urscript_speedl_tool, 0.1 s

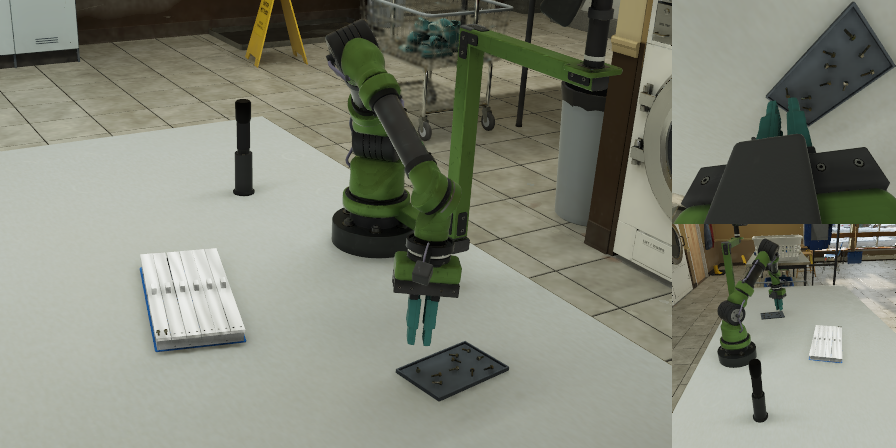R 146 715 1248, -5 99 -9, 100 5 -2, 12. Camera 1538, 1 40 92, 100 -3 0

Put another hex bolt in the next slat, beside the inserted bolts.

speedl(in_tool([-0.018, 0.005, 0.042, 0.00, 0.00, 0.00]), a=5)
rq_move(222)
